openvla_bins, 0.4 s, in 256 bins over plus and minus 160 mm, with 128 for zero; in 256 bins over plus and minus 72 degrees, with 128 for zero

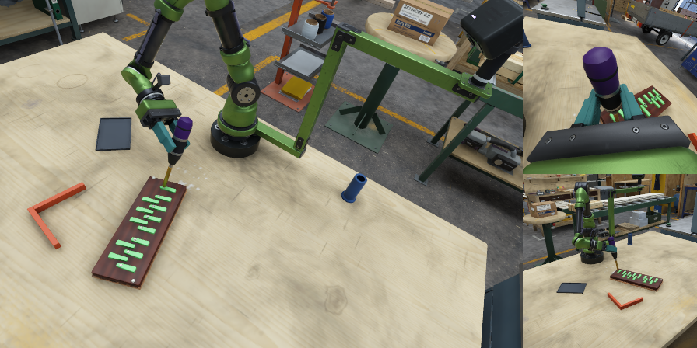R -212 -74 740, 52 85 -12, -53 21 -82, 37. Camera 1460, 18 -64 -74

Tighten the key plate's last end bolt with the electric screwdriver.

113 123 118 138 133 127 0
